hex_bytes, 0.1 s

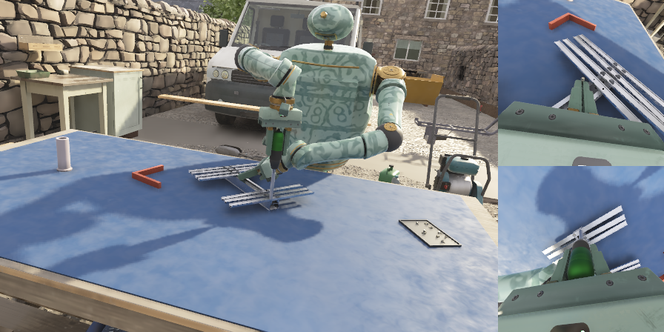R 102 275 1001, 0 100 0, -97 0 -24, 34. L 15 413 1152, -83 50 24, 28 0 96, 2. Base. Camera 457, 3 31 95, 100 -9 0

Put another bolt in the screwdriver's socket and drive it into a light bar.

7FE7F980C800800800C6F7FB802804800800800FFE800800800
